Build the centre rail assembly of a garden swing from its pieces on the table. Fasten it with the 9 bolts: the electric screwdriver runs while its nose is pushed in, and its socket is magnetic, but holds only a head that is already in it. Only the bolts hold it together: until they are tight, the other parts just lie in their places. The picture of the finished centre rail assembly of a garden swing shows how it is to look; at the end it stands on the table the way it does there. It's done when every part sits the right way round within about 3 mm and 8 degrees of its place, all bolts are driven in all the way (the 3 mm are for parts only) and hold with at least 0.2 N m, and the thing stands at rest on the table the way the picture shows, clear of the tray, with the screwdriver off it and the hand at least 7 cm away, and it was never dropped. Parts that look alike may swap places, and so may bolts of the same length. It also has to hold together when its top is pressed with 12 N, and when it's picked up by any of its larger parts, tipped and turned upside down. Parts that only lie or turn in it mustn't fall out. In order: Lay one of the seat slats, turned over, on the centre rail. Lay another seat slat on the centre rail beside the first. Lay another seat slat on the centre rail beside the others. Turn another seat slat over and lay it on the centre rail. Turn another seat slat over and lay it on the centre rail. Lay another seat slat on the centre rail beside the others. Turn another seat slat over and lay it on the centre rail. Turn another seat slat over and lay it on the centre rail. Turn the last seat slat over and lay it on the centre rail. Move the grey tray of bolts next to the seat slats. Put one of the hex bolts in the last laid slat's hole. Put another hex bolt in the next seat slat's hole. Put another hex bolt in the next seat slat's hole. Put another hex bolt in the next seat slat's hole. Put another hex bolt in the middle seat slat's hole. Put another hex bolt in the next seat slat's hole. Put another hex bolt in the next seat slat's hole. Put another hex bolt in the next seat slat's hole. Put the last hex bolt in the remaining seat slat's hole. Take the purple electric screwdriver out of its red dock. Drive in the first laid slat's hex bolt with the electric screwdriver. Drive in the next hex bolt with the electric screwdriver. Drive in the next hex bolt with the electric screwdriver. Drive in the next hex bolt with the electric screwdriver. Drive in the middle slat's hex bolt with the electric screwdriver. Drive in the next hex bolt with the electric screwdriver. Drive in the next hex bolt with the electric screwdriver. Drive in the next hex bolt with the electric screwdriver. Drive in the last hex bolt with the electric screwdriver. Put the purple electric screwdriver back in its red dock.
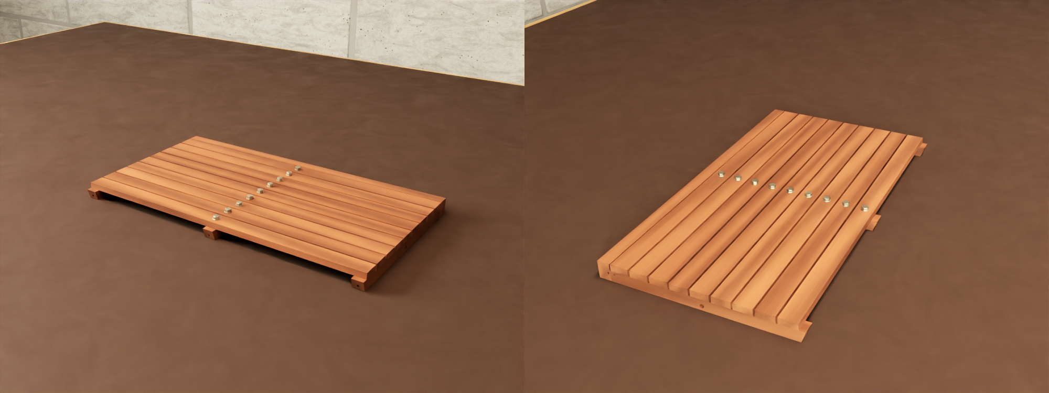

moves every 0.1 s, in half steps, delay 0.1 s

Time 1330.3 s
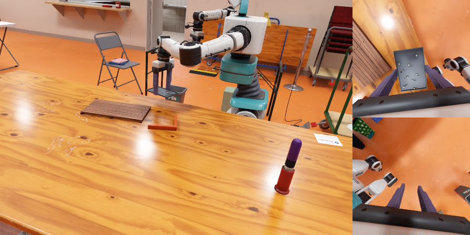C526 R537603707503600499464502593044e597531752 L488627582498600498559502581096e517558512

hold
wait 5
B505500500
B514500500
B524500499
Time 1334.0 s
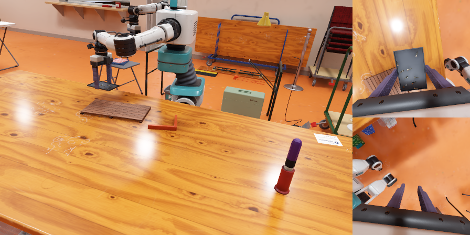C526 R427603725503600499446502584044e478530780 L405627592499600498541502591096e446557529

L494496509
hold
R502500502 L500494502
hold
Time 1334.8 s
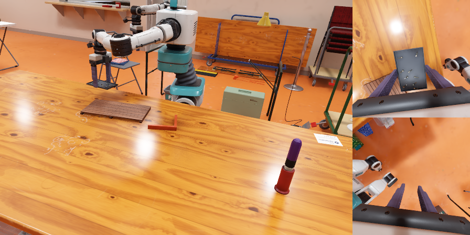C526 R430603728503600499449502586044e482531782 L403627596498600498544503590096e443558532

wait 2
L499498506
L492506517
L488516528
L487522532
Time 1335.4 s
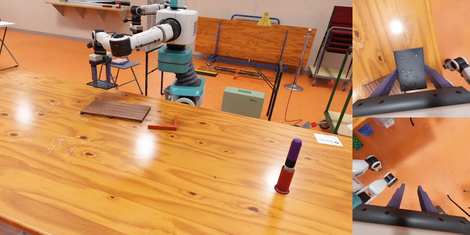C526 R430603728503600499449502586044e482531782 L402629597498600498544503590096e442559533

L488526530500502500500
L486528528
L489528522
L493526513
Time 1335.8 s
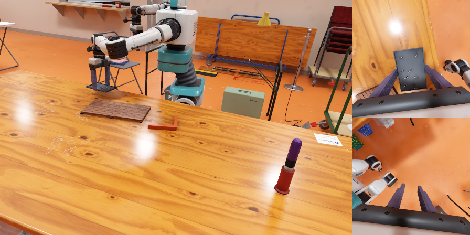C526 R430603728503600499449502586044e482531782 L399636604499600498544503590096e436563539

L499524506502500500500
L500518502
L500512500
L500508500
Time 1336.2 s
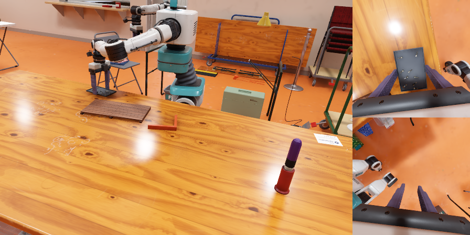C526 R430603728503600499449502586044e482531782 L398642606498600498544502590096e436566541

L500504500
L500500500
L500498500
hold
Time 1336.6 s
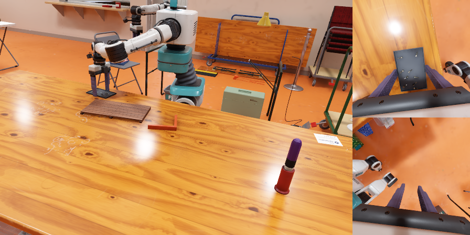C526 R430603728503600499449502586044e482531782 L398645606498600498544502590096e436566541

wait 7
L500502500500500500516
hold
hold
hold
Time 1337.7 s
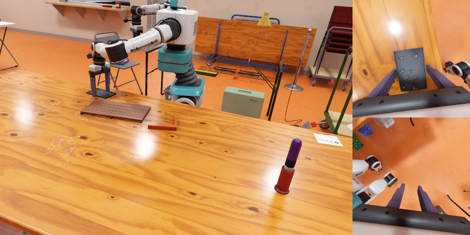C526 R430603728503600499449502586044e482531782 L398645606498600498544502590112e436567541

L502494500
L502476500
L500462498
L500458498
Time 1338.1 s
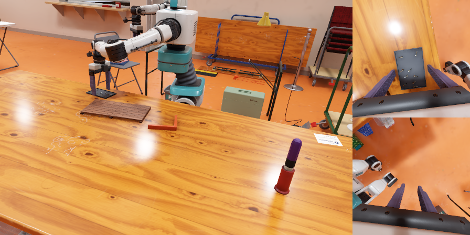C526 R430603728503600499449502586044e482531782 L398641606498600498544502590112e436566541

L502462500
L500472500
L500484498
L500492498
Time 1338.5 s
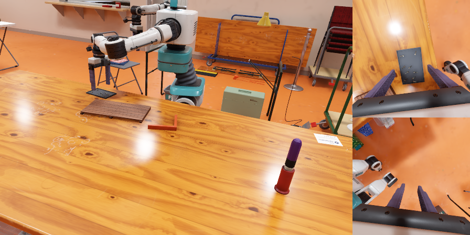C526 R430603728503600499449502586044e482531782 L398634605498600498544502590112e436563540

hold
L500500502
hold
hold
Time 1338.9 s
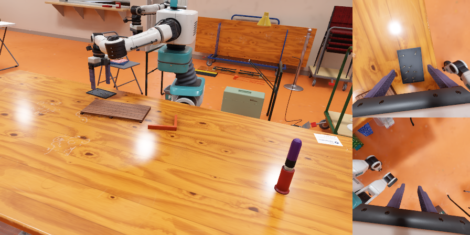C526 R430603728503600499449502586044e482531782 L398634605498600498544502590112e436563540

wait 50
L502494498500502500500
L506478499500508500500
L515460499500514500500
L523444497500520500500
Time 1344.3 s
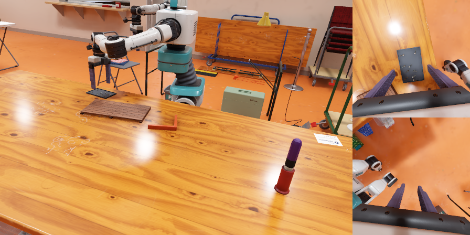C526 R430603728503600499449502586044e482531782 L399631605498600498547502588112e436562539

L529432498500526500500
L533424499500530498500
L533426499498530498500
L529432498498526500500e501468494
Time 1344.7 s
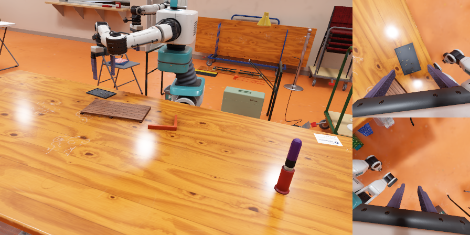C526 R430603728503600499449502586044e482531782 L404619605497600499560502580112e437557537

L525444499500522498500
L518462500500516498500
L510478500500510498500
L504490501
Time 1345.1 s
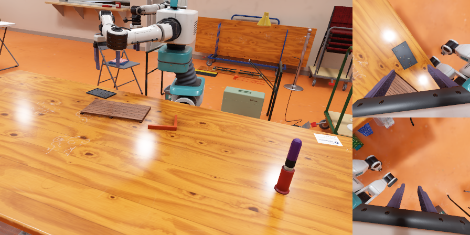C526 R430603728503600499449502586044e482531782 L410604604497600499575503566112e438551536

hold
hold
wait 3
B500500501
R496500497 L503500496 B500500507
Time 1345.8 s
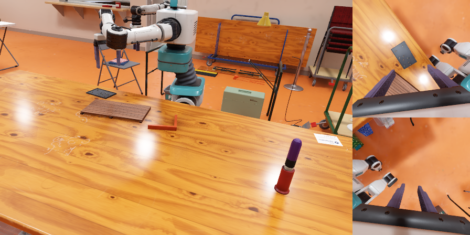C526 R430603728503600499449502586044e482531782 L411603604498600499576502565112e438551536

R492500490500496500500 L507500487500498500500 B500500516
R485500483500494500500 L509500477500494500500 B500500525
R482500478500494500500 L512502474500492500500 B500500534
R482500478500492500500 L515502475500492500500 B500500542
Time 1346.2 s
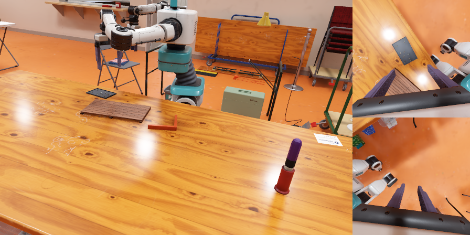C526 R425603722503600499443502582044e473531779 L414603597498600499572502570112e445551530

R483500476500492500500 L515500475500492500500 B500500550
R484500476500494500500 L515500477500494500500 B500500557
R486500477500494500500 L514500480500494500500 B500500563
R490500480500494502500 L516500483500494500500 B500500567
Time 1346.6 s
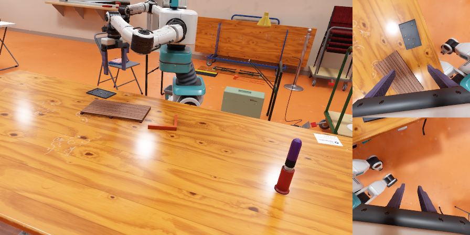C526 R412603702504600500428503569044e449530767 L427603578498600499556502583112e471550518

R493500482500494502500 L515498485500494500500 B500500572
R495500485500496500500 L513498488 B500500576
R495500485500496500500 L510500492498498500500 B500500578
R498500489 L509502494 B500500578
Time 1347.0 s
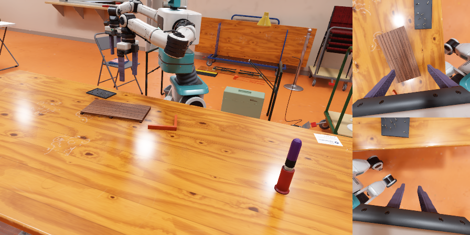C526 R402603674503600501412502547044e422529746 L449603558498600498532502595112e507549511

R499500494 L507500497500498500500 B500500578
B500500578
R500500500 L500500500 B500500576
R499500506 L496500501 B500500572
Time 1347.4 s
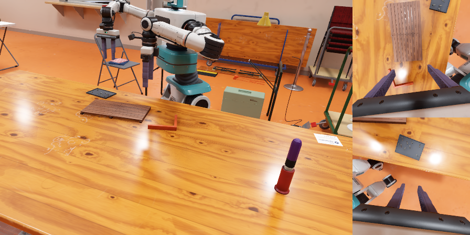C526 R399603644503600502403502523044e401529719 L475603545499600498507502600112e542549514

R500500510 L491500502500502498500 B500500568
R499500514500502500500 L489500504500504498500 B500500563
R497500516500504500500 L485500503500504500500 B500500557
R494500517500506500500 L481500502500504500500 B500500550
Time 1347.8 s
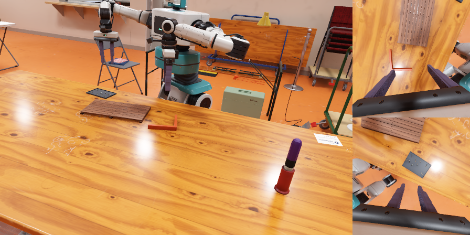C526 R403603622502600502400502503044e389529695 L496603540500600498487502599112e568550523

R494500521500506500500 L477500503500506500500 B500500542
R493500525500506500500 L475500503500506500500 B500500534
R490500527500508500500 L473500503500506500500 B500500525
R490500527500508500500 L471500502500508500500 B500500516
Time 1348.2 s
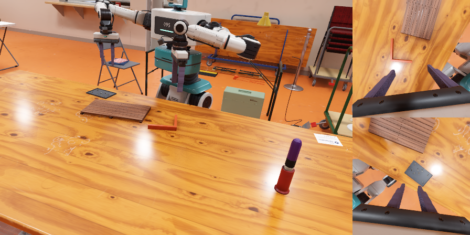C526 R406603612502600502400502494044e383530683 L507603539500600498478502597112e580550529

R490500529500508500500 L469500502498508500500 B500500508
R490500529500506500500 L471500502498508500500
R493500523500506500500 L477498503500506500500
R497500516 L484500501
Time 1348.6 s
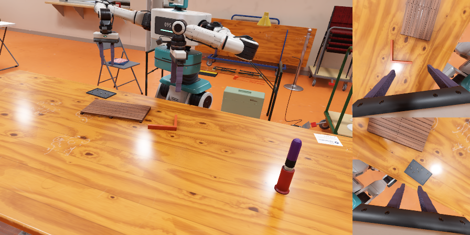C526 R404603615502600502400502497044e382532686 L504603539500600497481503598112e576551528

R498500508500502500500 L492500500500502500500
hold
hold
hold
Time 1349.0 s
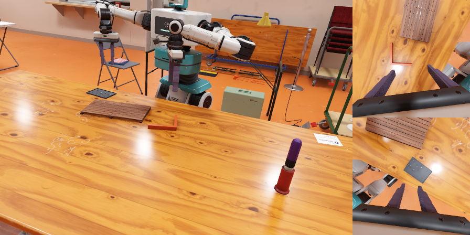C526 R404603617502600502400502499044e383532689 L501603539500600498482502598112e574551528

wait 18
R500500500500500500496 L500500500500500500503
R496508501500494500500 L492502498502494500500
R487520501500486500491 L483508494502482502495
R479534502502480500500 L471514490504472503500
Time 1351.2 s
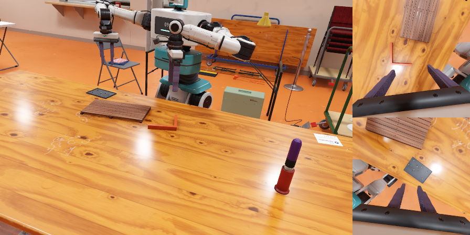C526 R404603617502600502400502498042e383533689 L501603539500600498482502598112e573552527

R475542503502474502494 L464516488505466503489
R471548502502468502500 L458518487507462504500
R469550502502468502494 L456520487507458504497
R467550501502468502500 L456520487505458503500
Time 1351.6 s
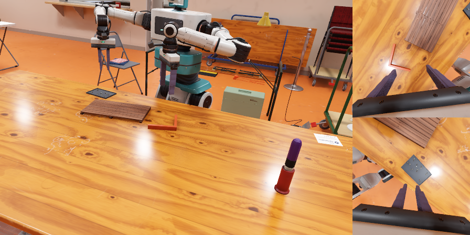C526 R398612617501600504403502477029e382536689 L493607536498600502456497590104e568554526

R469550502504466501494 L456518487505458503496
R471550504504466501500 L456520487507458504500
R471550500502466502496 L456522485509458504497
R471546500502470500500e499508494 L456520485508458502500
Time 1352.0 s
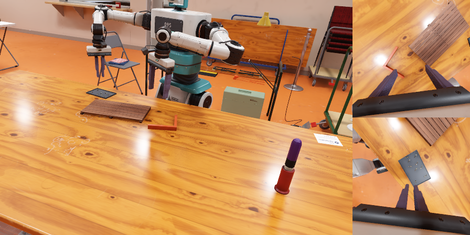C526 R391624617499600506412502453017e381540688 L482611533495600507430492571097e562557525

R475540501502474500500 L456518485508458502497e470508498
R482528500502480502500 L456516487510458502500
R487520501500486500500 L456516487510458500496
R491512502500492500500 L456520487510458500500
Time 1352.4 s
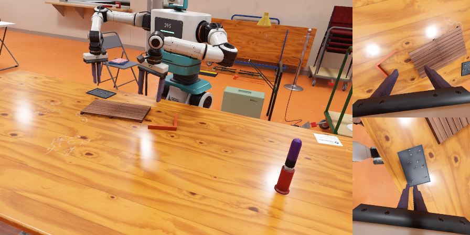C526 R386633617497600507423502436013e381542686 L472615530491599512411486543091e555559525

R496504501500498500503 L456518487510458500497
L458518487511460498500
L458520487511460498497
L456520485511458498500
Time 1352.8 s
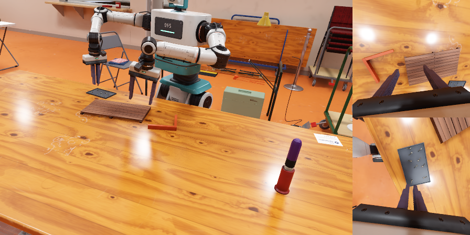C526 R385634618497600507425502433013e381543686 L462619526487598517402485511084e547562526

R502500500500500500503 L454518484513458499496
R502500500500500500495 L456516487513460497500
L456518487513460497497
L456520487513460497500
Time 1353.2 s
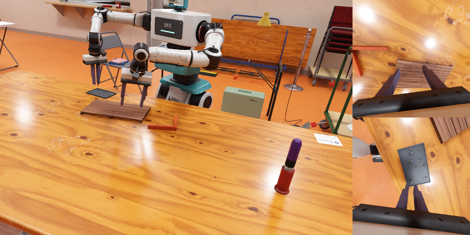C526 R385634618497600507425502433011e381543686 L452624523484596523403489478077e539564527

L456520487513460495497
L458520487513462495500
L460522486511466496500
L468526489509474496500
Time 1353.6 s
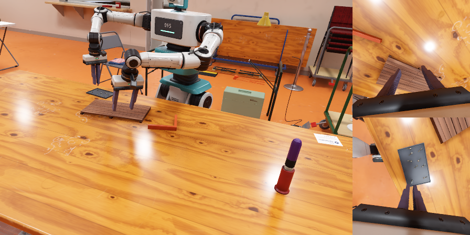C526 R385634618497600507425502433011e381543686 L443628520480594528414497449071e529566530

L477526495507482497500
L486522497502488498500
L496516497
L500510500
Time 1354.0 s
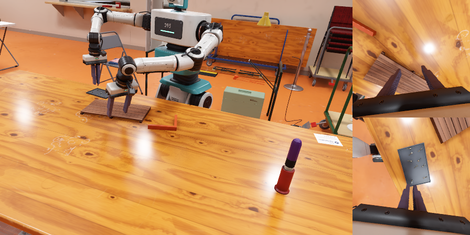C526 R385634618497600507425502433011e381543686 L437634518478593530423502436071e522567533

hold
hold
hold
hold
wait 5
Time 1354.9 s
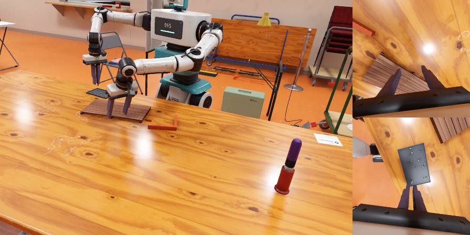C526 R385634618497600507425502433011e381543686 L437635518478593529423502436071e522568533

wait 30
R501504496
R508512489
R514520482
R516526481500502500500
R514526482
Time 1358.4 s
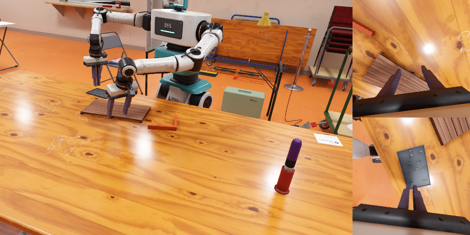C526 R387637615497600507425503433011e381543683 L437635518478593529423502436071e522568533

R508520489
R505514495
R500510498
R498508498
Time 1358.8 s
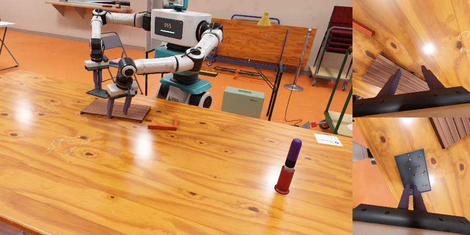C526 R389641613497600508425503434011e381545679 L437635518478593529423502436071e522568533

R500508500
R500510500
R500508500
hold
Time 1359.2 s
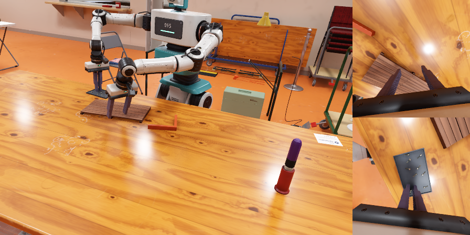C526 R389643613497600507425503434011e381546679 L437635518478593529423502436071e522568533

R500506500
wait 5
R500506500500500500489
hold
hold
hold
